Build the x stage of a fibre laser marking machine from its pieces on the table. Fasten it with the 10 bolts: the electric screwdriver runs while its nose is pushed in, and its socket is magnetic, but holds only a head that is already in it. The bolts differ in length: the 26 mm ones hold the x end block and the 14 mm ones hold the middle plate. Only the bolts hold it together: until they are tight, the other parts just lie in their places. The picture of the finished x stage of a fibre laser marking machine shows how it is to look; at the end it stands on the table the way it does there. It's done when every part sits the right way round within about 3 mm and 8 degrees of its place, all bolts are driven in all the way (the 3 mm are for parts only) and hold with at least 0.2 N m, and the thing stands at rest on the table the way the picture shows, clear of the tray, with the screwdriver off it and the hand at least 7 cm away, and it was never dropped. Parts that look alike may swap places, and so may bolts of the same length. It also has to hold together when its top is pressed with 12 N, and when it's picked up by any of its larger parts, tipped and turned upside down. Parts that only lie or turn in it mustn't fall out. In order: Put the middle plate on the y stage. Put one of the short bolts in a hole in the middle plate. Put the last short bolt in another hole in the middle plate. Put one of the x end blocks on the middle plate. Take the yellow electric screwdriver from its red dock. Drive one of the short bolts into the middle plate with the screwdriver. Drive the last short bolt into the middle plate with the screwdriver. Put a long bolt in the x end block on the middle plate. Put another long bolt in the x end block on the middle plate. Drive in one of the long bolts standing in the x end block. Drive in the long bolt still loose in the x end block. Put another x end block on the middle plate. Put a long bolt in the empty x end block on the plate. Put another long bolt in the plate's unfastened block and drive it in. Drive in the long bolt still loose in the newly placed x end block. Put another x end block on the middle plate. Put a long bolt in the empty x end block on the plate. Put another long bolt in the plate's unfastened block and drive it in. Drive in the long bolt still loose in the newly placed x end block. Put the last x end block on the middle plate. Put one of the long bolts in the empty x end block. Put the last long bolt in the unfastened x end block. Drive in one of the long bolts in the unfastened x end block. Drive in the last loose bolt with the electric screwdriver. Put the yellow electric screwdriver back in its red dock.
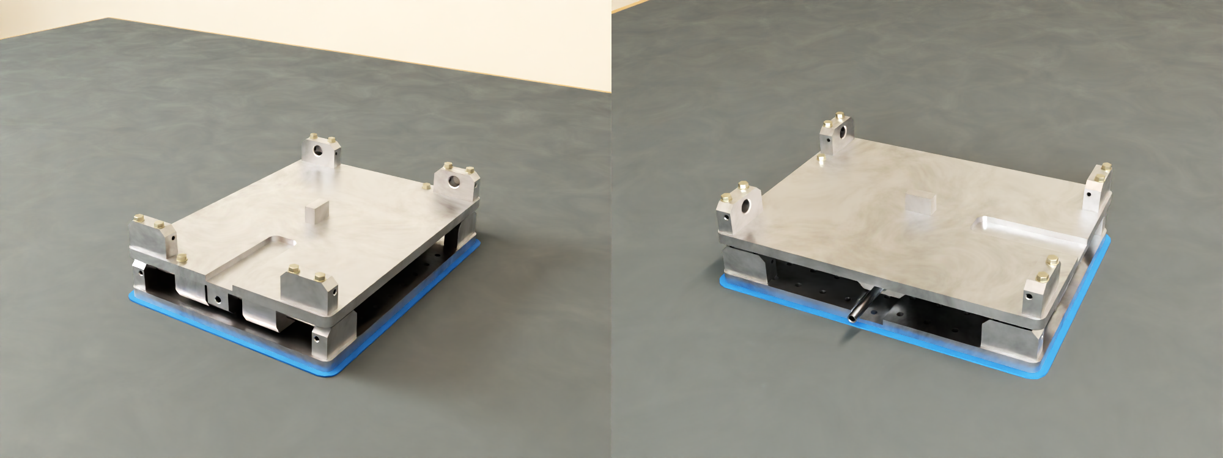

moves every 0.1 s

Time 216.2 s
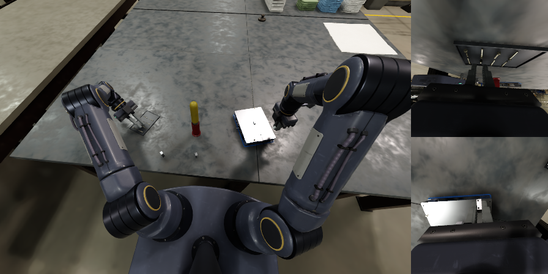C559 R585654355511599502520500402010e563543297 L417667367561570463551500586013e412585329

R457499535503500484500
R458499535504500485500
R458500534504501485500
R457500534503501485500
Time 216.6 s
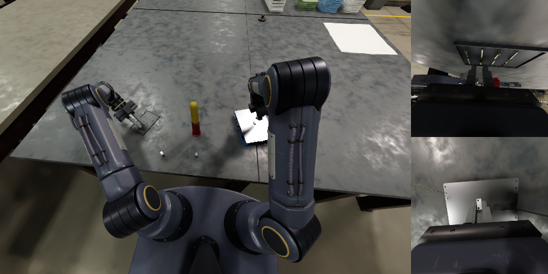C559 R567653370533594506519500402010e538550305 L417667367561570463551500586013e412585329

R458502534503500484500
R461503532504500484500
R467506528504500485500
R474508522503500485500
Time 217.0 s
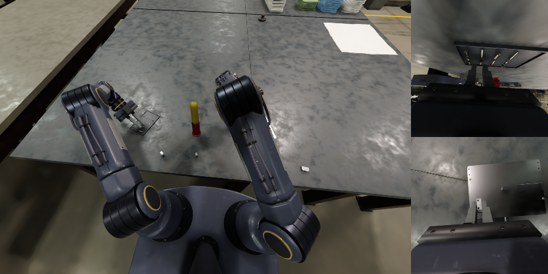C559 R552654383552585509518500402010e518566310 L417667367561570463551500586013e412585329

R486509513503500485500
R496509504503500486500
R501507500503500491500
R501505499
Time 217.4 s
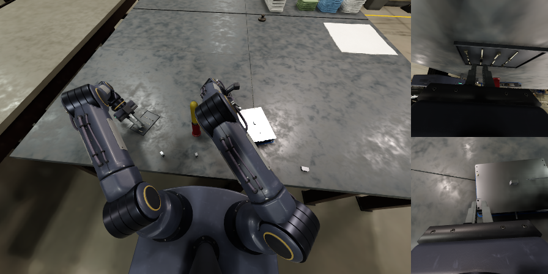C559 R547659388569571513518500402010e508579311 L417667367561570463551500586013e412585329

hold
hold
hold
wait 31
R502501499
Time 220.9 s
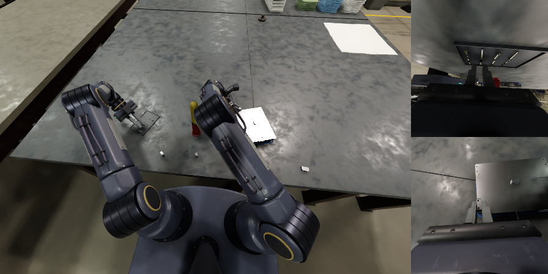C559 R547659388569571513518500402010e507579311 L417667367561570463551500586013e412585329

R502503498499500499500
R502504498
R501503499
hold
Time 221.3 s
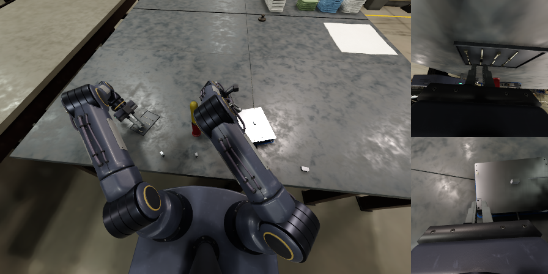C559 R547661388570570512518499402010e507580312 L417667367561570463551500586013e412585329

R501501499
hold
hold
hold
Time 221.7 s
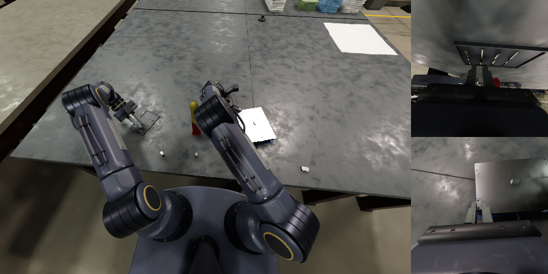C559 R547661388570570512518499402010e507580312 L417667367561570463551500586013e412585329

hold
hold
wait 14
R501501498500501500514
R501501498500501500509
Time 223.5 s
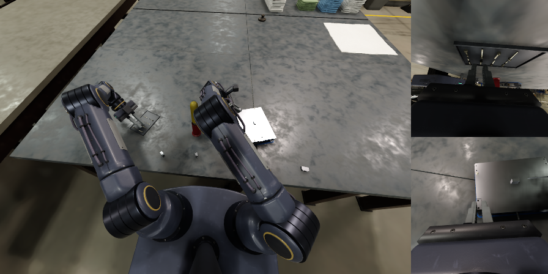C559 R547661388570570512517499402010e507580312 L417667367561570463551500586013e412585329

hold
hold
hold
hold
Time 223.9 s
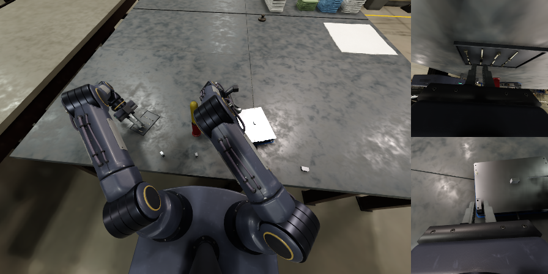C559 R547661387570570512517499401019e507581312 L417667367561570463551500586013e412585329

hold
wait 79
R501498499500499501500
R501490499500498501500
R501480499500496501500
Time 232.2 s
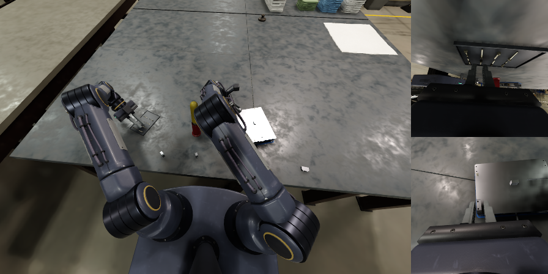C559 R548659387569571513519499402019e507579312 L417667367561570463551500586013e412585329

R500472498500490502500
R499467498499484503540
R498465498499481504540
R497467499499481504540
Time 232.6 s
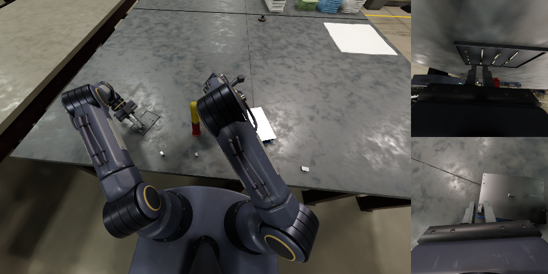C559 R547645387561574527541500409026e510565304 L417667367561570463551500586013e412585329

R495467498498481503540
R494468496498481503531
R491468494498481503500
R489469493498481503500
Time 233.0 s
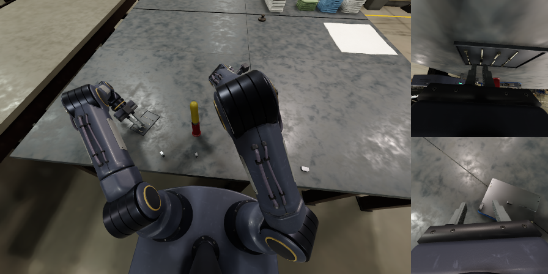C559 R543632386548578541565499424062e518550294 L417667367561570463551500586013e412585329

R486470493497482503500
R484472492497482503500
R482473491497481503500
R481476490497481503500
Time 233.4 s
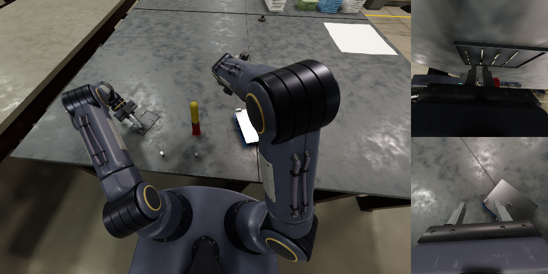C559 R536621383532581548583500445064e529539285 L417667367561570463551500586013e412585329

R479478488496482502500
R476480488496481502500
R475483487496481502500
R475486487496482501500
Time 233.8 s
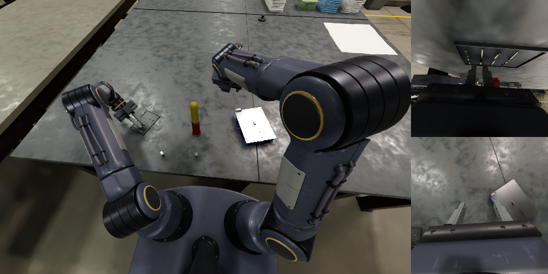C559 R525613378516585550595500470064e539534280 L417667367561570463551500586013e412585329

R473488486496482501500
R471489485496481501500
R471491485496481501500
R471494486496481501500
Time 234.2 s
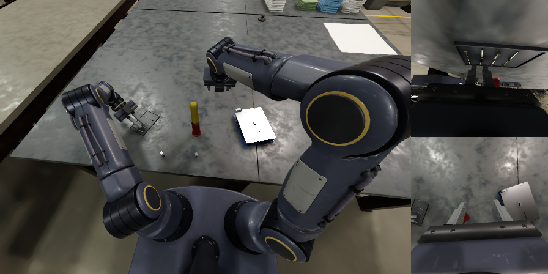C559 R513609372502588548600500497064e544532277 L417667367561570463551500586013e412585329

R471496486496481500500
R472497486496481500500
R472499486496481500500
R472501486496481500500
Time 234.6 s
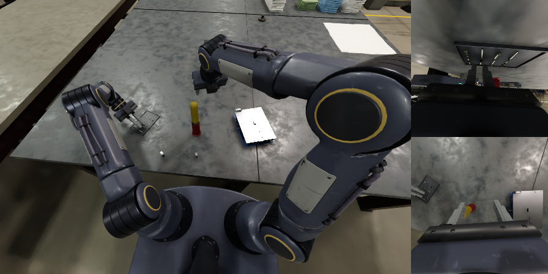C559 R500608367489591541597500525064e547533279 L417667367561570463551500586013e412585329

R472503486496482499500
R472504486497482499500
R477504488498485499500
R483504490498489499500
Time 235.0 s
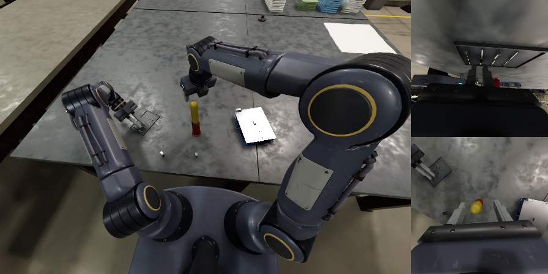C559 R489610362482592534588500547064e546534282 L417667367561570463551500586013e412585329

R490502494498494500500
hold
hold
hold
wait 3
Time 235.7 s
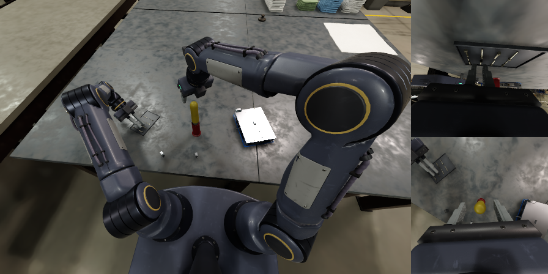C559 R487611361481593532586501550064e546535283 L417667367561570463551500586013e412585329

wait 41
R501502498
R501510498
R500519498
R500529499
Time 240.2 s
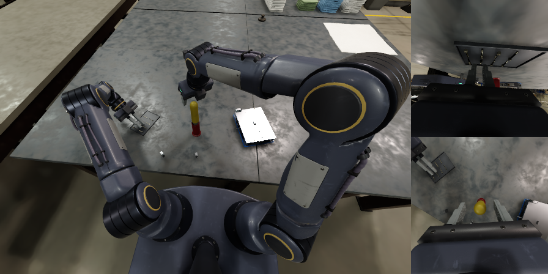C559 R487615361481593532586501550064e545535284 L417667367561570463551500586013e412585329

R501535498501500500484
R501536498
R501532498
R501522499
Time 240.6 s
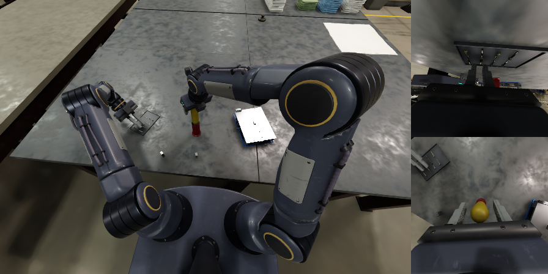C559 R487630361481593532586500550055e542538288 L417667367561570463551500586013e412585329

R501514499
R501507499
R501503499
R501501499
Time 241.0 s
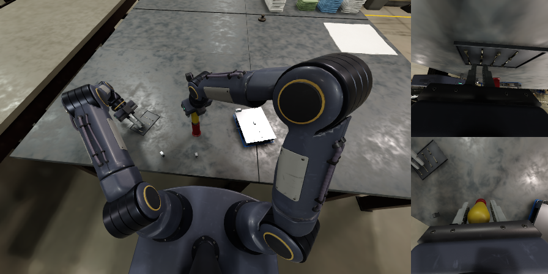C559 R487634361481593532587500550048e540539289 L417667367561570463551500586013e412585329

hold
hold
R501499499500500500460
R501499499500500500460
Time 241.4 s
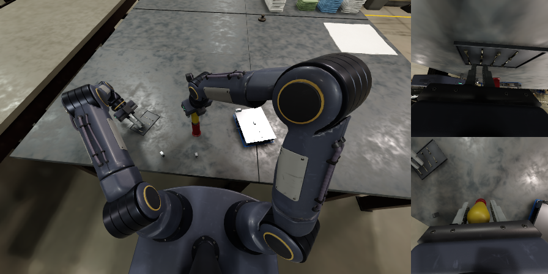C559 R487634361481593532587500550046e540539289 L417667367561570463551500586013e412585329

R501499499500500500460
R501499499500500500462
hold
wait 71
R501494499
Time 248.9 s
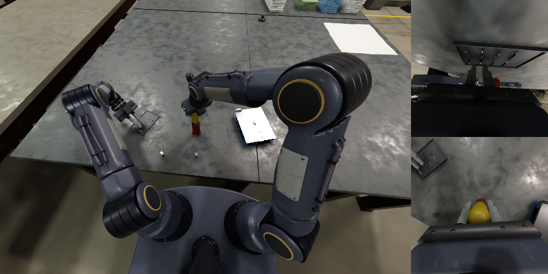C559 R487634361481593532587500550034e541539289 L417667367561570463551500586013e412585329

R501486499
R500473498
R500462498
R501454499
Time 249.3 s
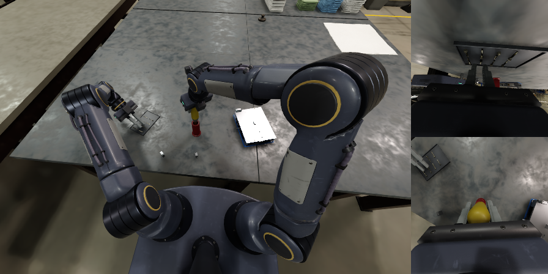C559 R487625361481593532587500550034e543537286 L417667367561570463551500586013e412585329

R500449500500501500500
R505449498500503500500
R514455496500506500500
R528466494501508500500
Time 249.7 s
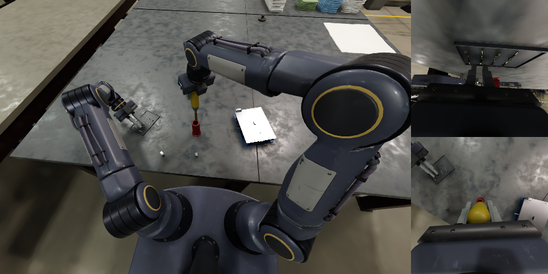C559 R490605360483593533589500546034e547533280 L417667367561570463551500586013e412585329

R540477492501509500500
R548487489500509500500
R550492489500510501500
R550495488500509500500
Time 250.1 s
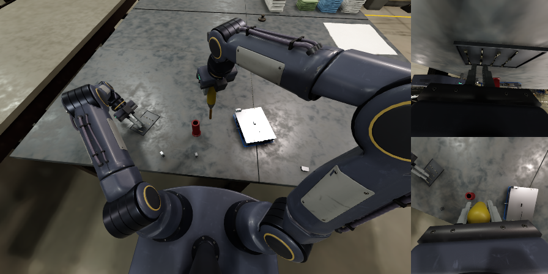C559 R508598357487593535594501534034e558530271 L417667367561570463551500586013e412585329

R551497488500509500500
R550500488500509500500
R550502489500509500500
R549505489500509500500
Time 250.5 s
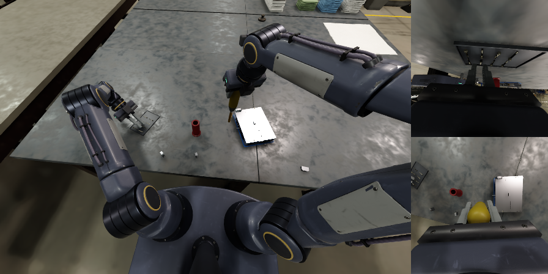C559 R529599352491593537598501521034e569529261 L417667367561570463551500586013e412585329

R549507489500509500500
R549510488500509499500
R547513488500509500500
R545520489500510500500
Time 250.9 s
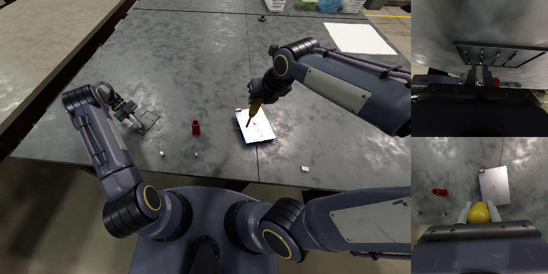C559 R549603348497593538600500508034e576530253 L417667367561570463551500586013e412585329

R539527490500509500500
R528531493500509500500
R515531496500509500500
R507526498500508499500
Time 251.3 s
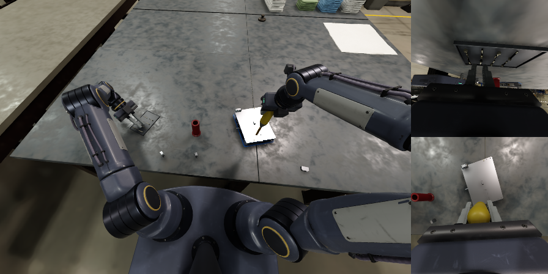C559 R561617345501592538600501494034e577531252 L417667367561570463551500586013e411585329

R502517498500506500500
R500509498
R500503498500501500500
hold
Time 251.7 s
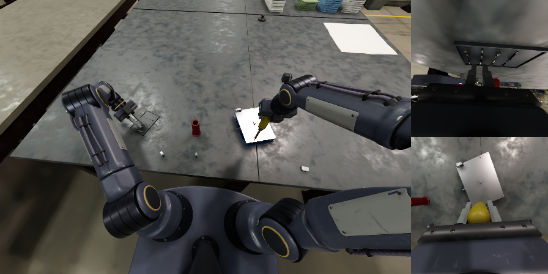C559 R562622345504592538599500489034e576531255 L417667367561570463551500586013e412585329

R500499498
hold
hold
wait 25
R500502498
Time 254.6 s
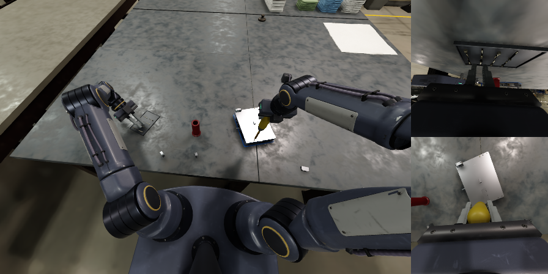C559 R562622345504592538599500489034e576531255 L417667367561570463551500586013e412585329

R500507498
R500510498
R501510498
R501509498
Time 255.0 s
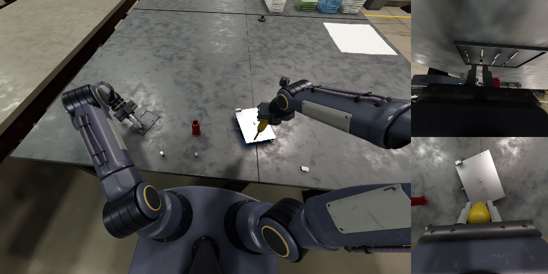C559 R562625345504592538599500489034e575531257 L417667367561570463551500586013e412585329

hold
R501505499
hold
hold
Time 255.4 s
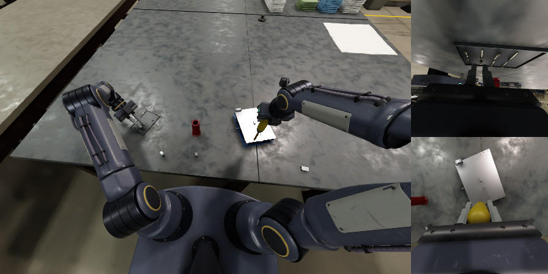C559 R561626344504593538599501489034e575530257 L417667367561570463551500586013e412585329

R501502499
hold
hold
hold
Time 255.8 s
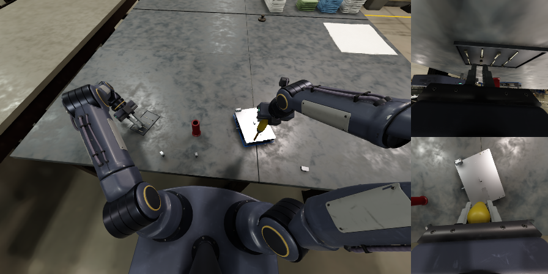C559 R561626344504593537599500489034e575530257 L417667367561570463551500586013e412585329

hold
hold
R502503499
hold
